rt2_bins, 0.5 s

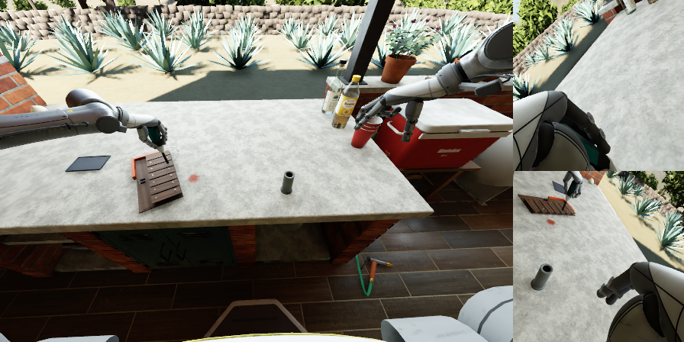R 538 -379 281, 0 0 -100, 64 77 0, 104, tips 9 -10 133, 26 112 135, 7 112 136, -11 43 71. L 702 359 142, 7 0 -100, -84 54 -6, 22, tips 16 -32 133, 25 -65 135, 6 -75 136, -11 -65 131. Base. Camera 134 -4 554, 69 -3 -72, -4 -100 0

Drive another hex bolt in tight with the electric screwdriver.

0 128 128 128 128 128 128 1 128 128 128 128 128 128 128 128 128 128 128 128 128 128 127 128 128 128 239 128 128 128 128 128 128 128 128 128 127 129 127 128 128 128
